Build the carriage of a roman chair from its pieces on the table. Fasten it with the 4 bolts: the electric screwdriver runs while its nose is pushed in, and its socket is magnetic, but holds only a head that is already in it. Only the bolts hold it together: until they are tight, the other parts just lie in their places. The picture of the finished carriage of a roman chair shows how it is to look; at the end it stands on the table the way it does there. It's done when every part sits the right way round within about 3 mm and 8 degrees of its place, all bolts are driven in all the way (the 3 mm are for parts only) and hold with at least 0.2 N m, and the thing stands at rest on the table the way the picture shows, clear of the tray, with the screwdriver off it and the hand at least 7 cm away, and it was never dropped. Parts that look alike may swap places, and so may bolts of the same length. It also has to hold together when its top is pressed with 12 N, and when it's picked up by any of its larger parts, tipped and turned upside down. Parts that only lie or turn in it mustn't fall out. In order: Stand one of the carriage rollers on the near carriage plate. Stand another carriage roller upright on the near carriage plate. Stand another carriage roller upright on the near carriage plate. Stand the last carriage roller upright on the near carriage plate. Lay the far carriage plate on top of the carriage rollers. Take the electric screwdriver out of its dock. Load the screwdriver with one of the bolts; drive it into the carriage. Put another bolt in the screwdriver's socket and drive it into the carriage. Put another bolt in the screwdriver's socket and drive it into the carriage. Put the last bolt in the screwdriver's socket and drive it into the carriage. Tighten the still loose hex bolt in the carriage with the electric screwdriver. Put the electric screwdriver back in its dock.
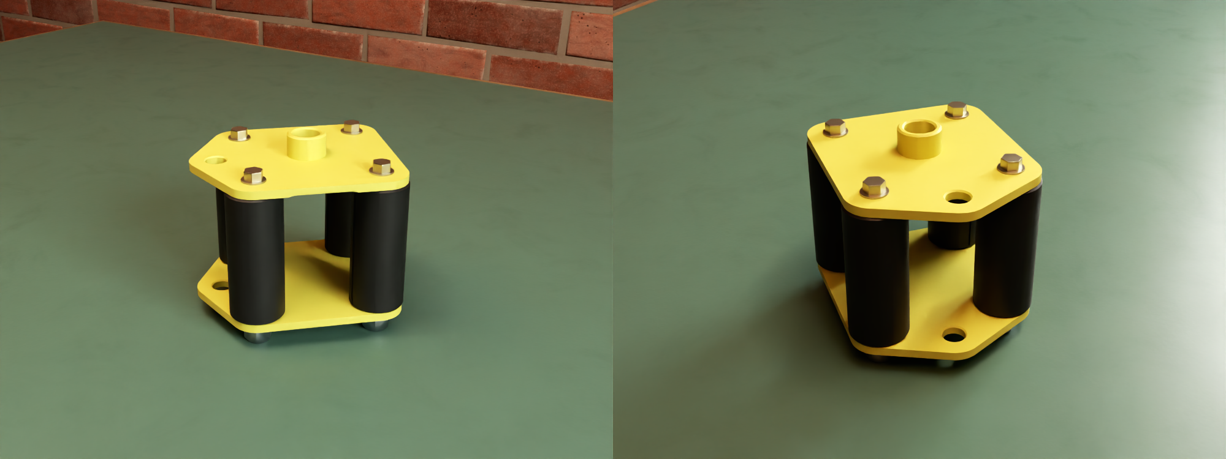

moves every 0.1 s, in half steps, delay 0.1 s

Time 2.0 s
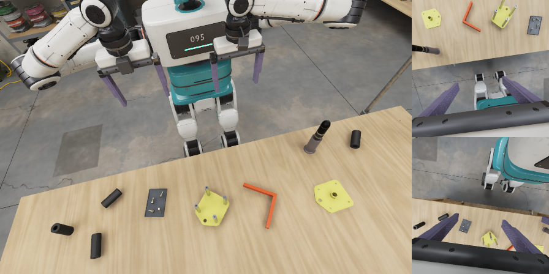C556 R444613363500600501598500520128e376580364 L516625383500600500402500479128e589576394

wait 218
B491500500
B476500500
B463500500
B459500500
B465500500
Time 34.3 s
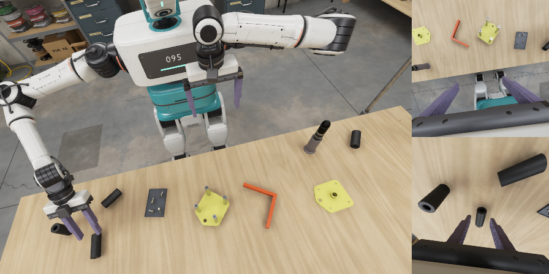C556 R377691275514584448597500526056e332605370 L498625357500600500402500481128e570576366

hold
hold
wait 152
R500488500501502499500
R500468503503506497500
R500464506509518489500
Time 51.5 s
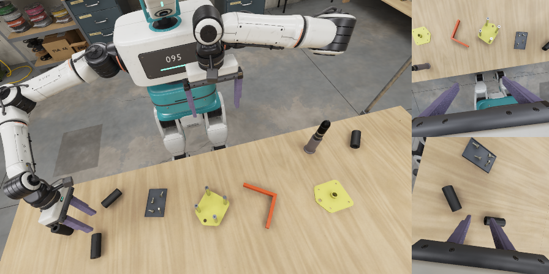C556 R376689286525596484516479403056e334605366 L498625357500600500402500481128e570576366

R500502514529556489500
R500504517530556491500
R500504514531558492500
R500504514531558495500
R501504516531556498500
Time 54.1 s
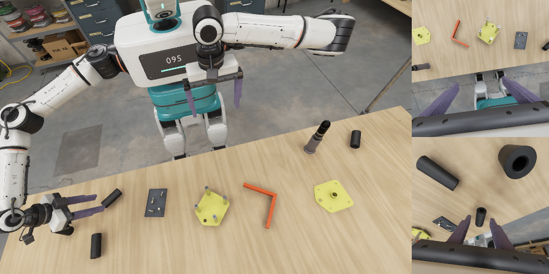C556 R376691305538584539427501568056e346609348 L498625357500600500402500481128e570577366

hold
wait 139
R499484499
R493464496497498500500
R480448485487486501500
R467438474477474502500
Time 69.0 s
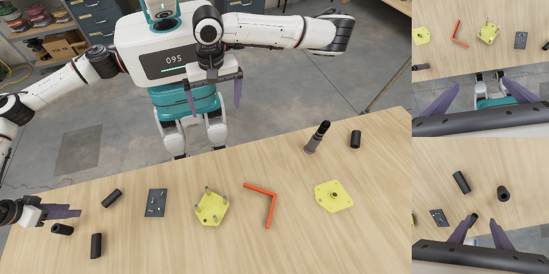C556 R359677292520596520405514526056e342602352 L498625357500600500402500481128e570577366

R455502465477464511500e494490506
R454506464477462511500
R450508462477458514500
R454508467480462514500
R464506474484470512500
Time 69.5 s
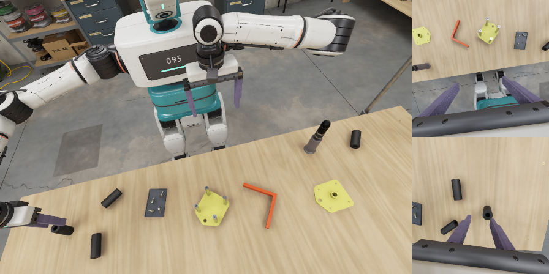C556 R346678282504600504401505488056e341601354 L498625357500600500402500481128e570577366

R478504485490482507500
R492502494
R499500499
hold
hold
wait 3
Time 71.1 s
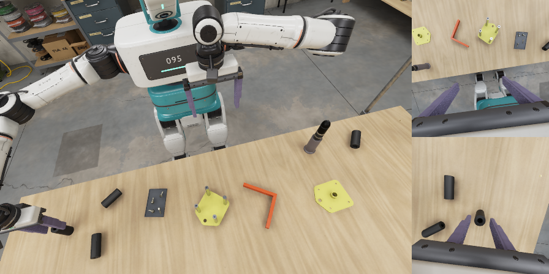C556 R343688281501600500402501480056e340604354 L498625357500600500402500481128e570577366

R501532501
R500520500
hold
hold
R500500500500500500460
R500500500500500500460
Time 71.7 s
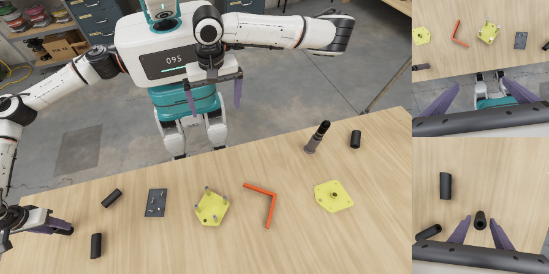C556 R343692281501600500402501480056e341605354 L498625357500600500402500481128e570577366

R500500500500500500460
R500500500500500500460
R500500500500500500467
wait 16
R503484500
R508464500500498500500
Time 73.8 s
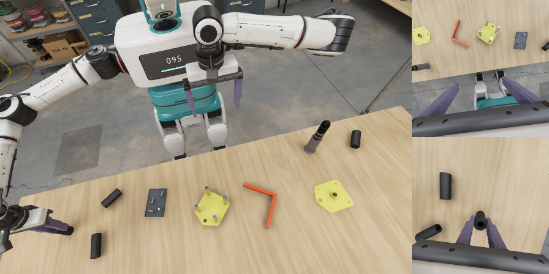C556 R343692281501600500402501480033e341605354 L498625357500600500402500481128e570577366

R531456503500494500500
R563460508499488499500
R587470513499486496500
R596478516497484494500e500488500
R599484516497482494500
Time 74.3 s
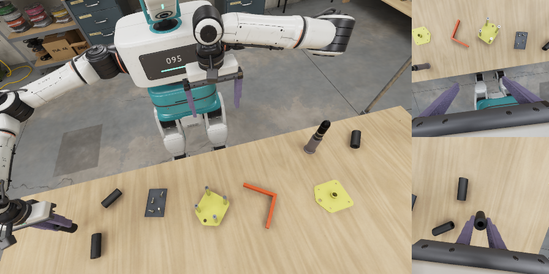C556 R359682283503600498404502471033e339602356 L498625357500600500402500481128e570576366

R600486515497482494500
R602486513499482496500
R600482515499482496500
R597480515496482496500e517492478
R599482513496482496500 Le499506501
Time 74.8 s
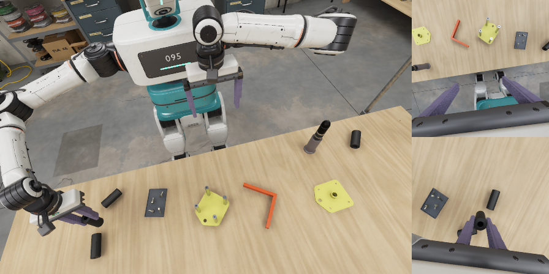C556 R386677287507600496411504455033e342600352 L498625357500600500402500481128e570575366

R600486515496482496500e526494469
R600486515497482497500 Le499506501
R599482513496482496500e533488465
R596486519496482496500 Le499506501
R599480516496482496500e540486464
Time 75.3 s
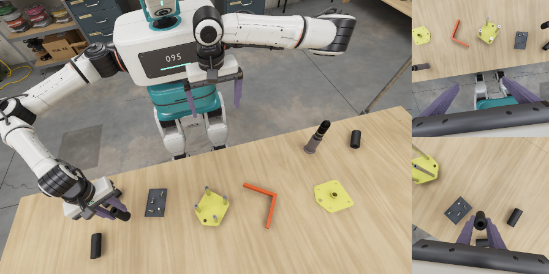C556 R413673291510599494420504440033e351600343 L498625357500600500402500481128e570576366

R599484519497482497500 Le499506501
R603480515496482496500e552486461
R600488518496482496500 Le499506501
R602482513493482496500e562486463
R600488515494482497500
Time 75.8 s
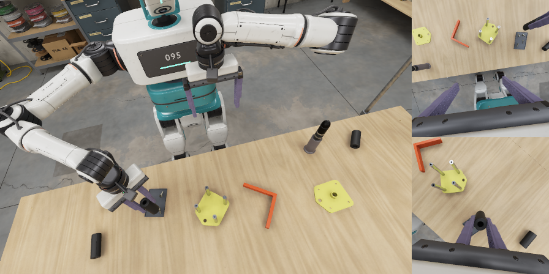C556 R440669295514599492432504427033e366598332 L498626357500600500402500481128e570576366

R599480510494482497500
R594484515494484497500
R580484512494486497500
R561488508497488497500
R537494504
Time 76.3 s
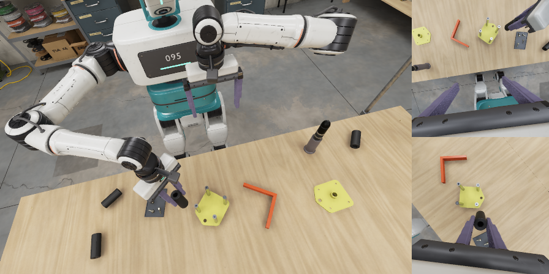C556 R465665298517598490444501417033e383596325 L498625357500600500402500481128e570576366

R513498502499498499500
hold
hold
R500500500
hold
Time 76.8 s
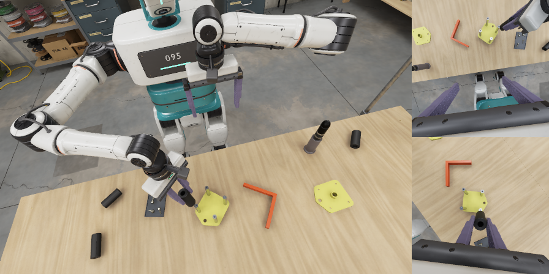C556 R468664298518598489445501416033e384596324 L498625357500600500402500481128e570576366

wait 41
R503502497
R509506495
R510508493
R510508496
R507506496
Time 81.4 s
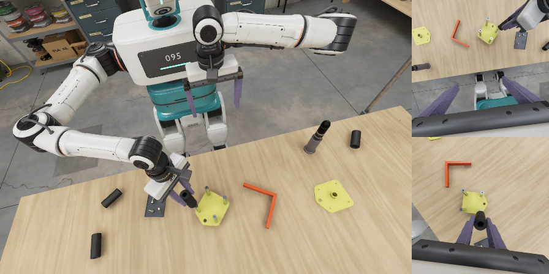C556 R470666297518598489445501416033e386597324 L498625357500600500402500481128e570576366

R507506496
R506508497
R504510499
R501508499
R501506499
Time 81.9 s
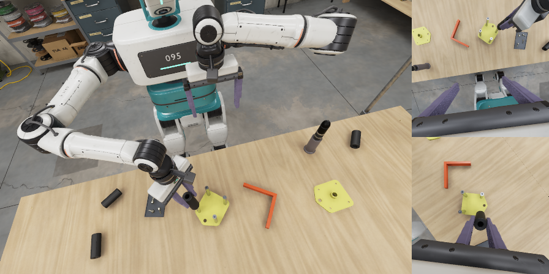C556 R471668297518598489445501416033e387598323 L498625357500600500402500481128e570576366

R503504497
R504504496
R503506494
R504506493
hold
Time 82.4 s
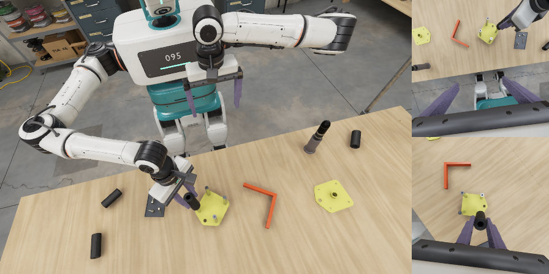C556 R472668296518598490445501416033e388598323 L498625357500600500402500481128e570576366

R500506494
R503500497
R504500502
R506500500
R506500497501500501500
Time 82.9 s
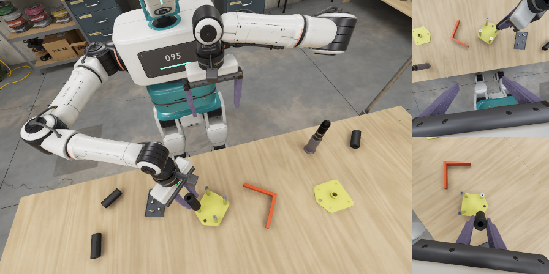C556 R472669296517598489445501416033e389599323 L498625357500600500402500481128e570576366

R506502494506500506500
R506504492507500510500
R504506493507500513500
R506506494505500511500
R504506496504500510500
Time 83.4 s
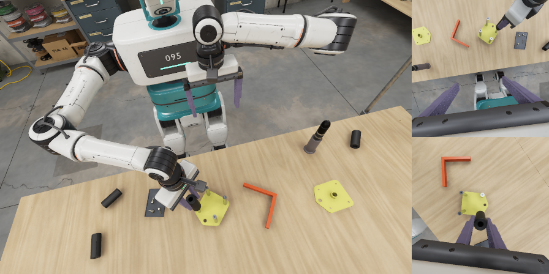C556 R473670295508600496445502416033e399598322 L498625357500600500402500481128e570576366

R504506496504500510500
R504506496504500507500
R503506497501500504500
hold
hold
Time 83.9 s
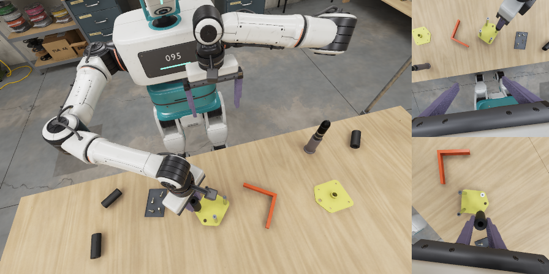C556 R474671295501600501445501416033e404598322 L498625357500600500402500481128e570576366

R501498499500500500500
hold
hold
hold
R500512500
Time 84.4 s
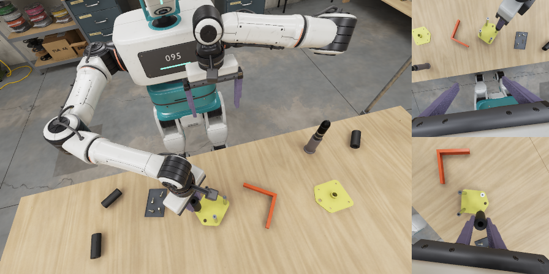C556 R474671295501600501445501416033e405598322 L498625357500600500402500481128e570576366

R500532500
R500548500
R501556499
R500550497
R500532497
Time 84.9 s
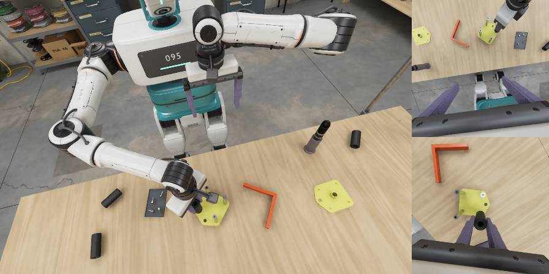C556 R474682295501600501445501416033e405604322 L498625357500600500402500481128e570576366

R500518497
R500514497499500499514
R500510497500500500511
hold
hold
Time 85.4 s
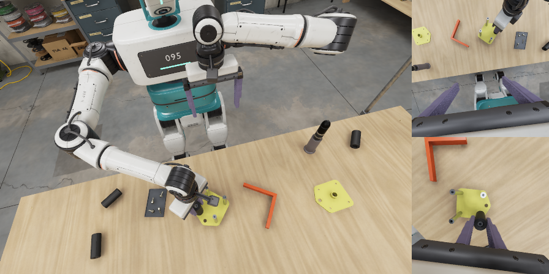C556 R474687295501600501445501416039e406606322 L498625357500600500402500481128e570576366

hold
hold
hold
hold
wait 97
R500490500
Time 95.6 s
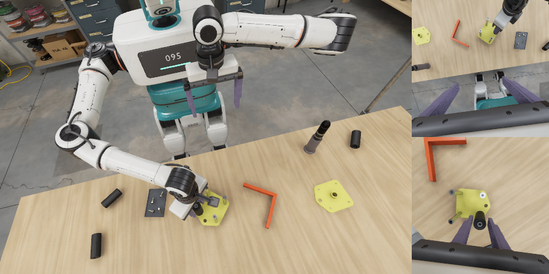C556 R474686294501600501445501416044e406606322 L498625357500600500402500481128e570576366

R499470501
R496448501500498500512
R489436505499494501500
R467448509497484503500
R436484517494470506500
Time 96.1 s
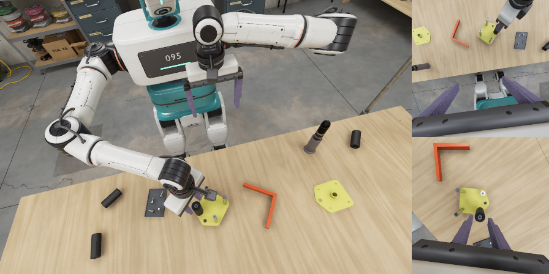C556 R472675295501600499448500414044e404601322 L498625357500600500402500481128e570576366

R409512521493460510500
R402520522494456511500
R402520522495456513500
R402522525495456513500
R402522525497456514500e425492525
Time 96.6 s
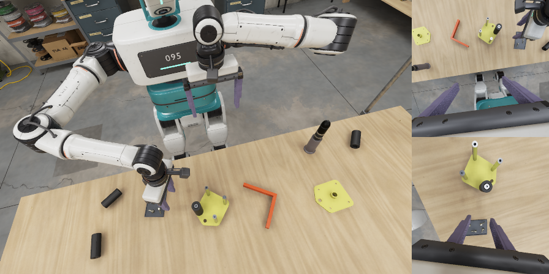C556 R445678302493599491489490401056e379598326 L498625357500600500402500481128e570576366

R401522523497456514500
R402522522498458516500
R405522522498460516500
R415518521498462516500
R426516518500466514500
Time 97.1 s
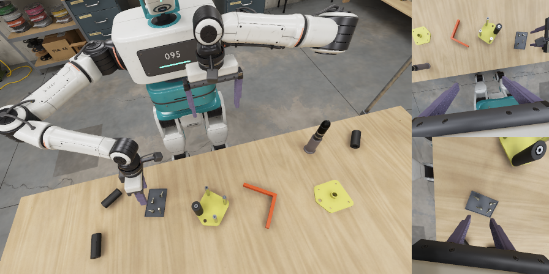C556 R419684308485597483530488405056e359598336 L498625357500600500402500481128e571575365

R428516517500468514500
R416518520500464517500
R409520524500462517500
R409518524501462518500
R418516521501464518500
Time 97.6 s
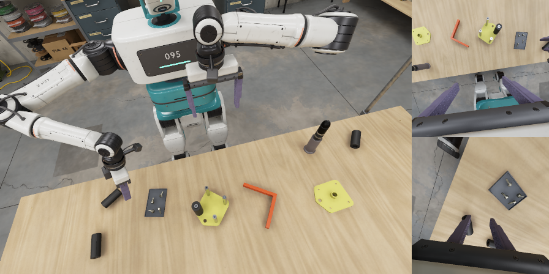C556 R397689314478595476562495422056e344598350 L498625357500600500402500481128e571575366

R435514516501472516500
R457510513501482510500
R480504505501492504500
hold
hold
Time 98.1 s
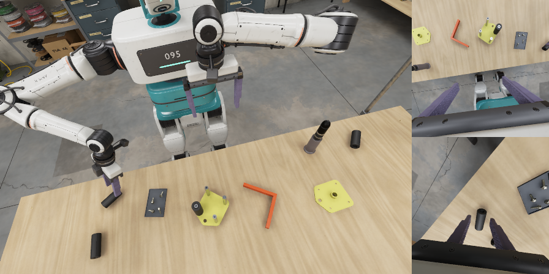C556 R387691317475593473574500432056e338599358 L498625357500600500402500481128e571575365

hold
hold
hold
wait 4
R499510496
R493526487
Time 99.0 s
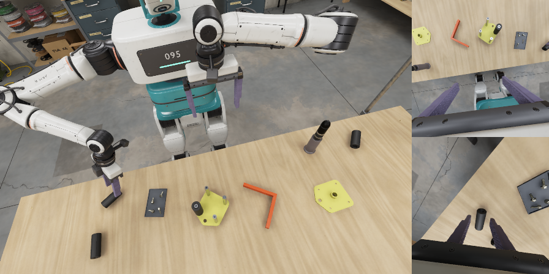C556 R387692316475593473573500432056e339599357 L498625357500600500402500481128e571575365

R490536481
R492538486
R493536490
R494532494
R496522496
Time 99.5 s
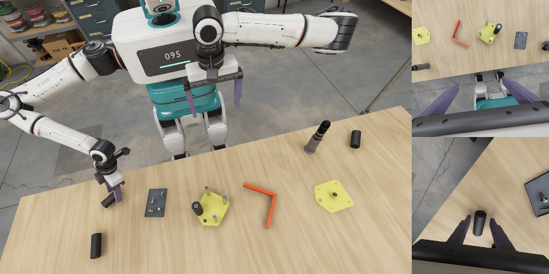C556 R385702313475593474573501432056e341602355 L498625357500600500402500481128e571575365

R499510499
R500502500
R500500500
R500500500500500500460
R500500500500500500460
R500500500500500500460
hold
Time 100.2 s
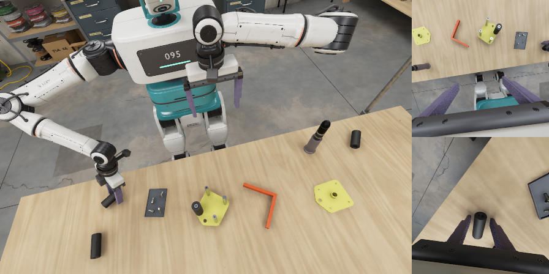C556 R385703312475593474573500432046e341602354 L498625357500600500402500481128e571575365

R500500500500500500465
hold
hold
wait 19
R500492500
R500472500
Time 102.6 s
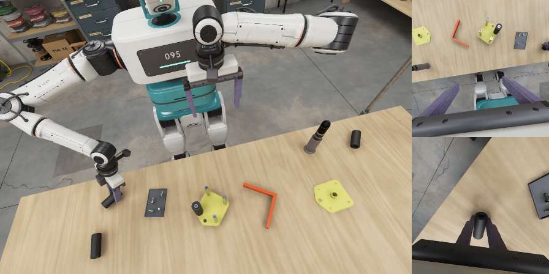C556 R384702312475593474573501432033e341602355 L498625357500600500402500481128e571575365

R503450500
R508430500500502497500
R516416499499504493500
R521412499500504492500
R527410499502506490500
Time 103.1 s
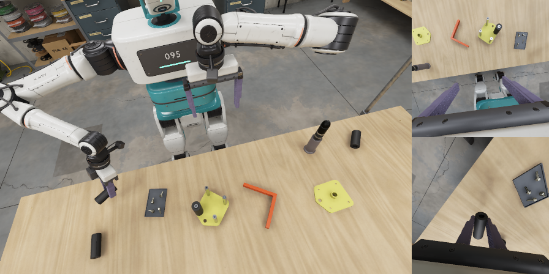C556 R387685312478594473572497431033e337598359 L498625357500600500402500481128e571575365

R531410498502506487500e496472507
R538414499502508484500
R551420498502510482500
R567430497503512475500
R581446497505516468500
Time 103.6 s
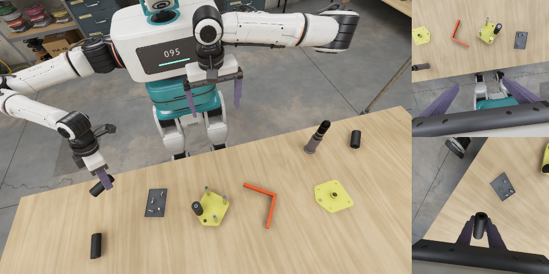C556 R400660312493597477564486425033e337591360 L498626357500600500402500481128e571574365

R589464498505518465500
R589478498506516466500e516488479
R588490499508516468500
R592494498508516465500
R599496499511518462500
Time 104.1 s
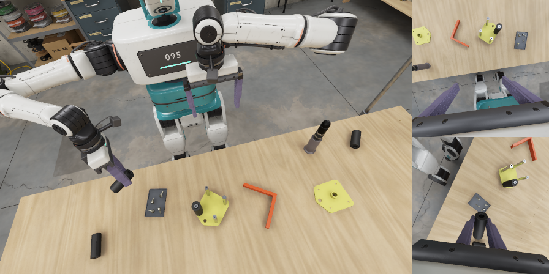C556 R425654311520596482544474414033e342589353 L498625357500600500402500481128e570575366

R602496499514520459500
R606496498514520459500e520506475
R609496498516518459500
R609496498516518459500
R609498501519518459500
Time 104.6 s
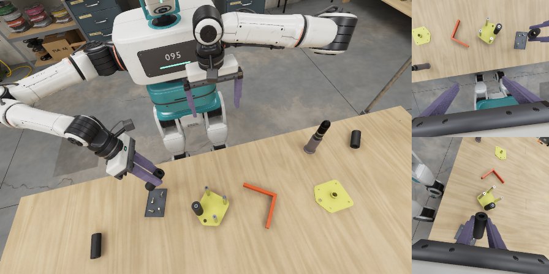C556 R454653311552585489518477404033e349591345 L498625357500600500402500481128e570575366

R608502499519516459500
R605508499521516461500e536532468
R599518499522514462500
R589532498520512466500
R575540497518510472500
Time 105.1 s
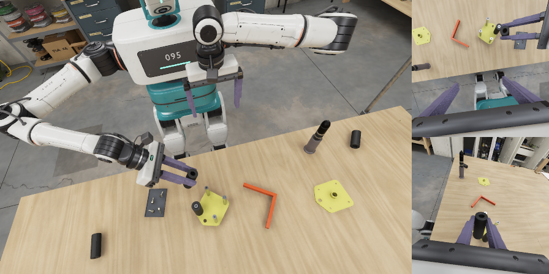C556 R482657310577564495499494400033e359602336 L498625357500600500402500481128e570575366

R554540498513508479500
R534532498507504487500
R514518500502502493500
hold
R499500501500500500500
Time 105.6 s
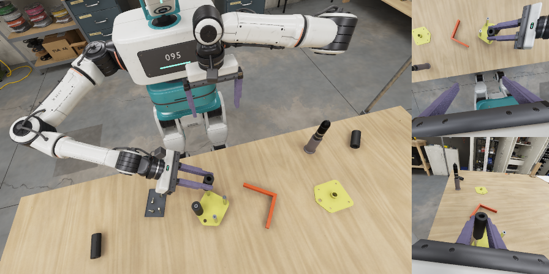C556 R490663310583555496494501400033e364610334 L498625357500600500402500481128e570575366

hold
hold
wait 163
R500502500
R500504500
R500508500
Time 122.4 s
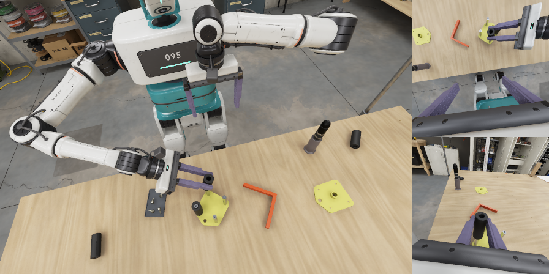C556 R490663310583555496494501400033e364610334 L498625357500600500402500481128e570575366

R501510501
R501510501
R500510500
R500510500
R500510500
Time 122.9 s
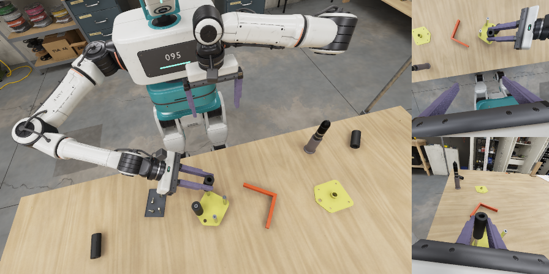C556 R490666310583555496494501400033e364611334 L498625357500600500402500481128e570575366

R499510501
R499508501
R497506500
R496504498
R494504500
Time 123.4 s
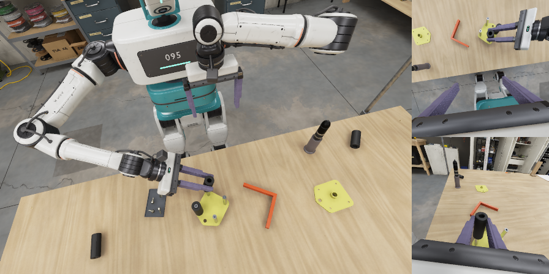C556 R490668310583555496494501400033e364612334 L498625357500600500402500481128e570575366

R494502497
R493500496500500500500
hold
R494500497
R496500501
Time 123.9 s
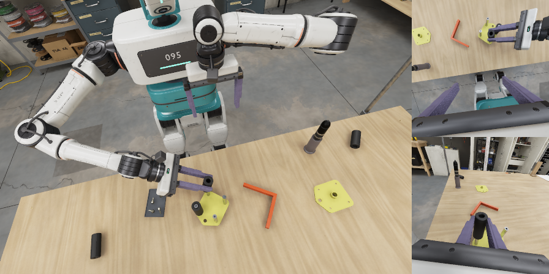C556 R489668310584555496495502400033e363613335 L498625357500600500402500481128e570575366

R496502504499500501500
R497500503499500499500
R496500501502500496500
R496502501502500490500
R494504500500500486500
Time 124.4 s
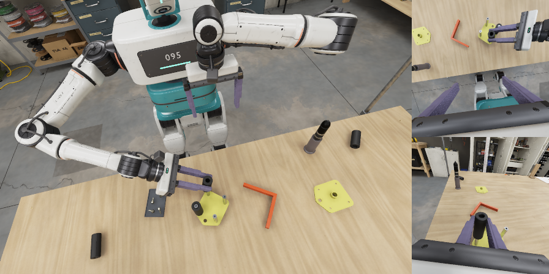C556 R489669310586551496494501400033e362615337 L498625357500600500402500481128e570575366

R494504500500500486500
R494504500500500486500
R494506500499500487500
R497508500497500489500
R497508500499500490500
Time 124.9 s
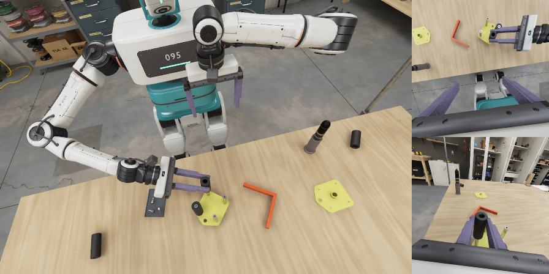C556 R487670310592540495495501400033e358626343 L498625357500600500402500481128e570575366

R497504500500500492500
hold
hold
R500500500
hold
R500510500
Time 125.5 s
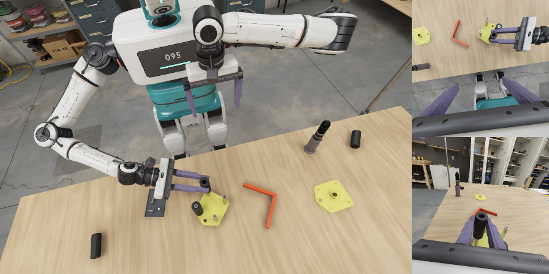C556 R487671310593536495495501400033e358630346 L498625357500600500402500481128e570575366

R500528500
R501544499
R500552497
R500550497e515526513
R502536496
